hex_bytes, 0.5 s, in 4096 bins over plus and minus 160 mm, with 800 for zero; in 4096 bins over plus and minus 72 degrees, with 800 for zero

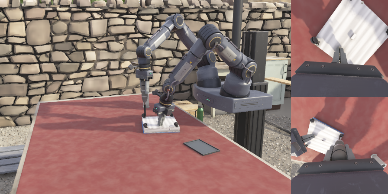R -10 341 1556, 0 100 -1, -59 1 81, 36. L 72 488 1413, -20 95 24, 80 1 61, 2. Base. Camera 531, 0 24 97, 100 2 0

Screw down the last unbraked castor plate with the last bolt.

7FA7FE6F1800800800FFF800800800800800800FFB800800800
